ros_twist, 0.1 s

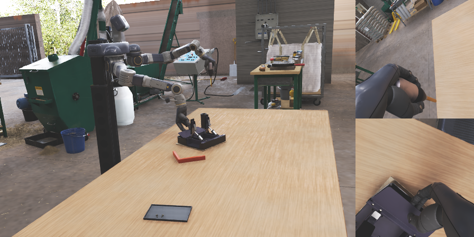R 603 -498 70, 66 -39 -64, -57 31 -76, 9, tips 16 38 123, 24 62 126, 6 61 124, -10 43 56, -22 42 51. L 653 309 301, 0 0 -100, -96 -30 0, 27, tips 15 -23 124, 24 -66 126, 7 -66 126, -10 -43 56, -22 -42 51. Base. Camera 935 -2326 580, -20 95 -23, 98 20 -6

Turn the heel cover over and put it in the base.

right_twist: {linear: {x: -0.021, y: 0.013, z: -0.005}, angular: {x: 0.00, y: 0.00, z: 0.00}}
right_gripper: {position: 0.009}
right_thumb: {thumb_x: 0.000, thumb_y: 0.000, thumb_z: 0.000}
right_index: {index_x: 0.000, index_y: 0.000, index_z: 0.000}
right_middle: {middle_x: 0.000, middle_y: 0.000, middle_z: 0.000}
right_ring: {ring_x: 0.000, ring_y: 0.000, ring_z: 0.000}
right_little: {little_x: 0.000, little_y: 0.000, little_z: 0.000}
left_twist: {linear: {x: 0.000, y: 0.000, z: 0.000}, angular: {x: 0.00, y: 0.00, z: 0.00}}
left_gripper: {position: 0.012}
left_thumb: {thumb_x: 0.000, thumb_y: 0.000, thumb_z: 0.000}
left_index: {index_x: 0.000, index_y: 0.000, index_z: 0.000}
left_middle: {middle_x: 0.000, middle_y: 0.000, middle_z: 0.000}
left_ring: {ring_x: 0.000, ring_y: 0.000, ring_z: 0.000}
left_little: {little_x: 0.000, little_y: 0.000, little_z: 0.000}
cmd_vel: {linear: {x: 0.000, y: 0.000}, angular: {z: 0.00}}
